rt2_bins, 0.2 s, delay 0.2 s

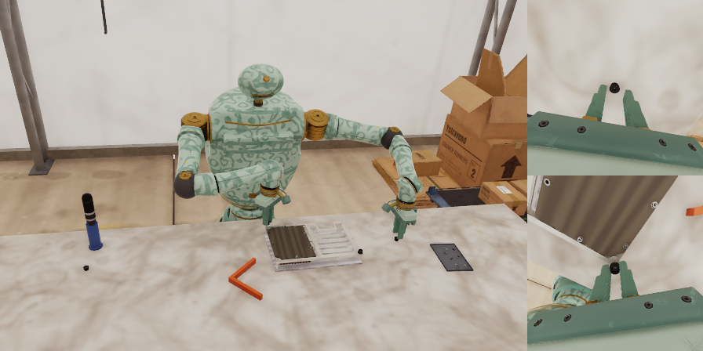R 396 4 75, 0 -1 -100, 71 -70 1, 16. L 473 493 33, 0 0 -100, -100 -1 0, 28. Base. Camera 1699 -284 1013, -85 17 -49, 18 98 4

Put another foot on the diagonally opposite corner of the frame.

0 128 128 126 128 128 128 254 128 128 128 128 128 128 190 128 128 128
